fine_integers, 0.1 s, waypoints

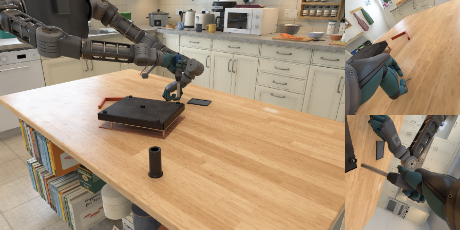R 675 249 227, 85 41 -32, -44 90 -3, 0, tips 65 96 78, 21 32 75, 5 29 62, -11 31 64. L 488 339 15, -12 7 -99, 60 80 -2, 3, tips 18 -34 107, 18 -60 108, 6 -44 74, -10 -41 66. Base. Camera 1432 -708 521, -62 69 -38, 75 67 -1
67458,24938,22716,-4524,18571,2854,0,6538,9635,7800,2140,3188,7545,532,2869,6228,-1131,3052,6395,48779,33913,1542,-9597,-28462,-348,256,1770,-3407,10654,1808,-5975,10796,639,-4352,7393,-976,-4053,6633,0,0,0

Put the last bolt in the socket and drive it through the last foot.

67494,24955,22720,-4507,18613,2895,0,6473,9570,8004,2147,3242,7018,497,3215,5825,-1099,3317,5994,48294,34249,1060,-9356,-28533,-322,134,1689,-3443,10641,1781,-5956,10789,629,-4291,7347,-1028,-4070,6585,-1,0,-4
